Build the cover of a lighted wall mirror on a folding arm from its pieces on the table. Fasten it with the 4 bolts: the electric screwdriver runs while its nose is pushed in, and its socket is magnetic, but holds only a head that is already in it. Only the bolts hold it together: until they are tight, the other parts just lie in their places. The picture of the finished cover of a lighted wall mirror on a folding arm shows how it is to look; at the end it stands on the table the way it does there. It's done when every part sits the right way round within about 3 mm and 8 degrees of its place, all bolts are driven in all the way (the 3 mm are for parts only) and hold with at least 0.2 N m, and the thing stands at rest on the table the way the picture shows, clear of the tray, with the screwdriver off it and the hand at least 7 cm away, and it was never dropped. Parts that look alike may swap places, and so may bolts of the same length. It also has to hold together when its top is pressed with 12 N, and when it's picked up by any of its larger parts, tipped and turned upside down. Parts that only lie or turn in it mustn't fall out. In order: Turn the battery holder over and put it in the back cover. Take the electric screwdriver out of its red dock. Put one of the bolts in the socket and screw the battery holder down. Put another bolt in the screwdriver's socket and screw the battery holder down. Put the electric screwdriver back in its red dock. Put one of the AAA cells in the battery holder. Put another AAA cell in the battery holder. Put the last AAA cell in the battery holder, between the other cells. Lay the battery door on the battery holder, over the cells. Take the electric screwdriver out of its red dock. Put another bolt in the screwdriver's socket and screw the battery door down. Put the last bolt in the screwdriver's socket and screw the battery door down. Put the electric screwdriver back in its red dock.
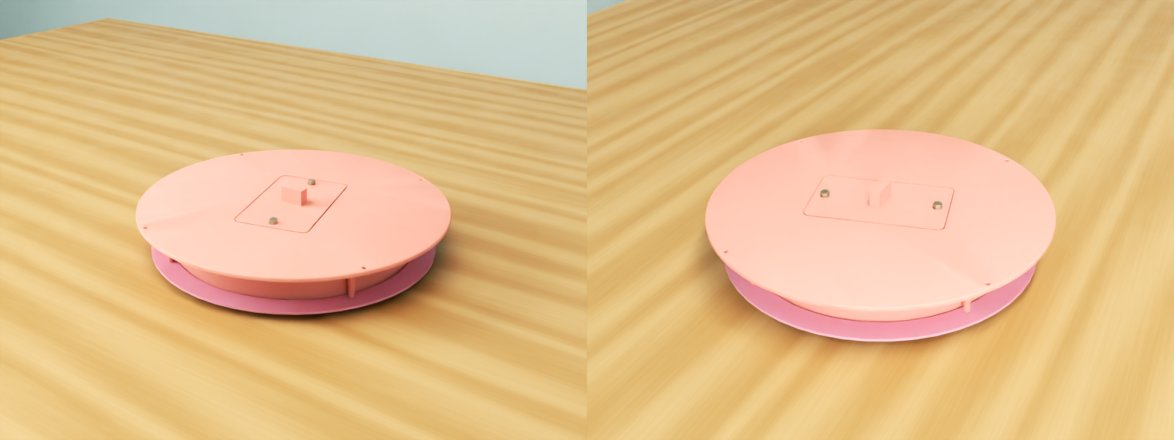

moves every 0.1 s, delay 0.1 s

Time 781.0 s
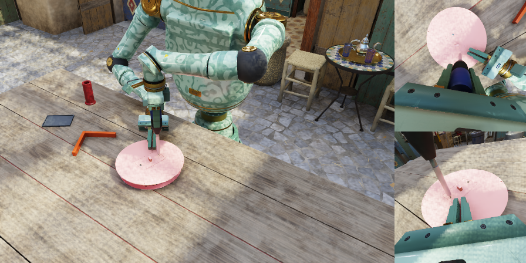C536 R459700489501537407400499499006e413667594 L467666482499600499484501599036e534600456

L500498500
hold
hold
hold
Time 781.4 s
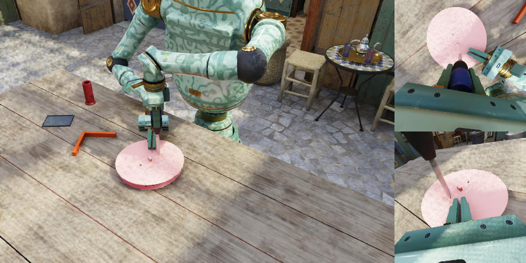C536 R459700489501536407400499499006e413667594 L467666482499600499484501599036e534600456

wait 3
L500499500
L500500499
hold
L502500500
hold
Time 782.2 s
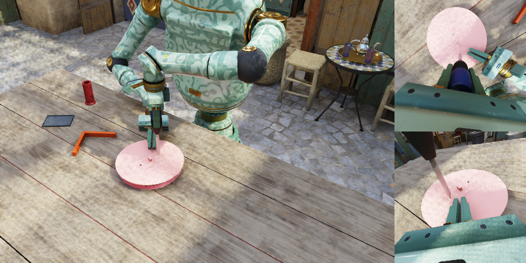C536 R459700489501536407400499499006e413667594 L467666482499600500484500599036e534600456

L502500501
L502500502
L501500502
L500500502
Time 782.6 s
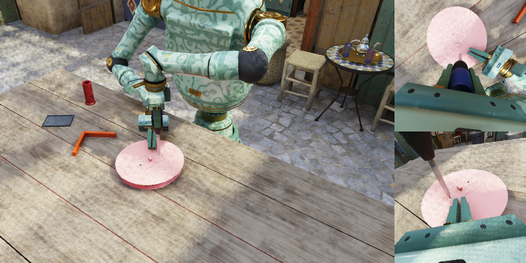C536 R459700489501536407400500499006e413667595 L467666482499600499484501599036e534600456

L499500502
L498500501
L498499500
hold
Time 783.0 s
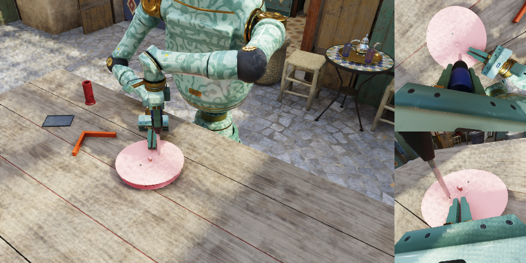C536 R459700489501536407400499499006e413667594 L467666483500600499484501599036e533600456

L499499499
L500500498
hold
L501499500
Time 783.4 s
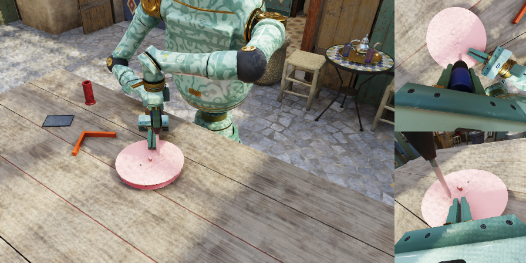C536 R459700489501536407400500499006e413667595 L466666482499600500484500599036e534600456

L502499501
hold
hold
L500499500
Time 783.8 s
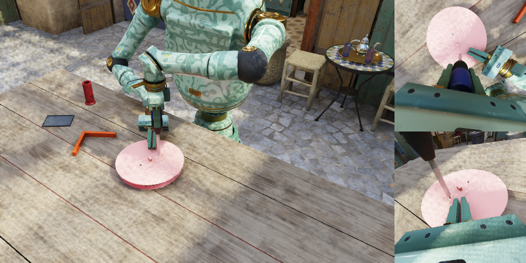C536 R459700489501536407400500499006e413667595 L467666482499600499484501599036e534600456

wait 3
Le496483503
hold
L500499501
L500500501
hold
L500500500
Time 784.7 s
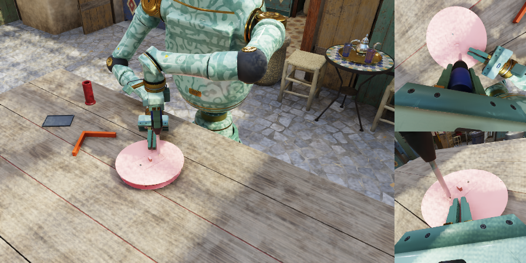C536 R459700489501536407400500499006e413667595 L467666482499600499484501599036e534600456

L500501500
hold
hold
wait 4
Le496480503
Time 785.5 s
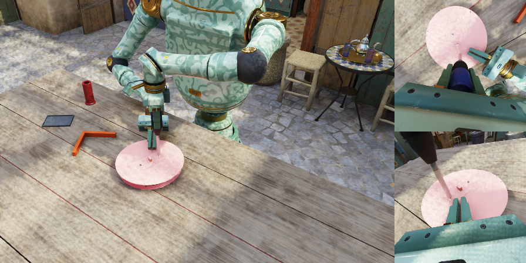C536 R459700489501536407400500499006e413667595 L467667482499600499484500599036e534601456

hold
hold
L501499500
hold
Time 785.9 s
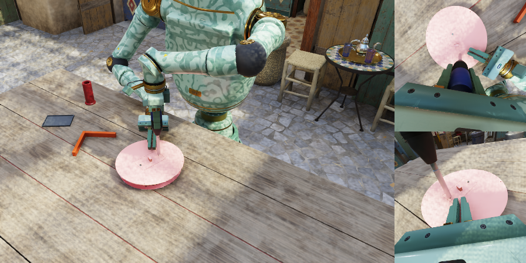C536 R459700489501536407400500499006e413667595 L467667482500600499484501599036e533596457

hold
hold
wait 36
L500500501
L500502501
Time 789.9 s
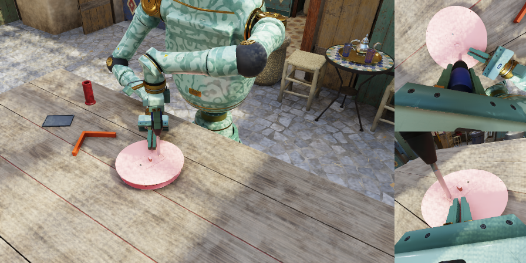C536 R459700489501536407400500499006e413667595 L467667482499600499484500599036e533596457

L500503500
L500505500
hold
hold
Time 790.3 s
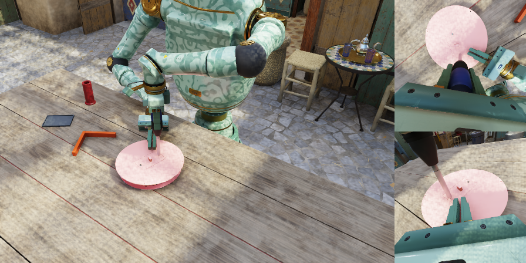C536 R459700489501536407400499499006e413667594 L467668482500600499484501599036e533597457

hold
L501503500
L501504500
hold
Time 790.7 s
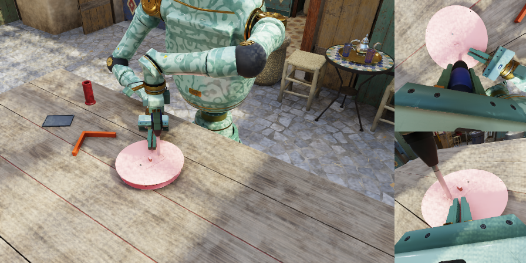C536 R459700489501536407400500499006e413667594 L467668482499600499484501599036e533597457

hold
hold
L500504501
hold
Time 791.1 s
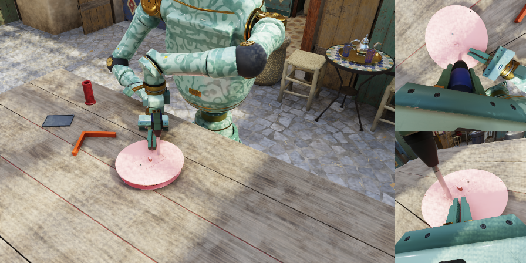C536 R459700489501536407400499499006e413667594 L467668482499600499484501599036e533597457

L500504500500500500500
hold
hold
hold
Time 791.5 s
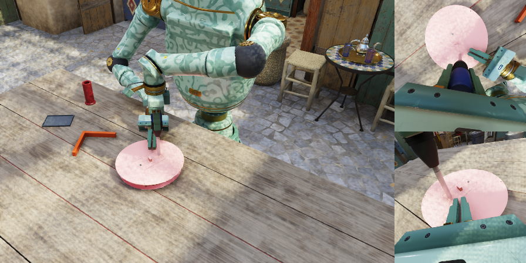C536 R459700489501536407400499499006e413667594 L467669482500600499484501599036e532597457

hold
L501504500
hold
hold
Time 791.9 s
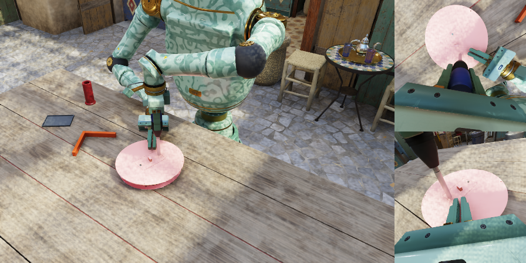C536 R459700489501536407400499499006e413667594 L467669482500600499484501599036e533597457

L500504500
hold
hold
hold
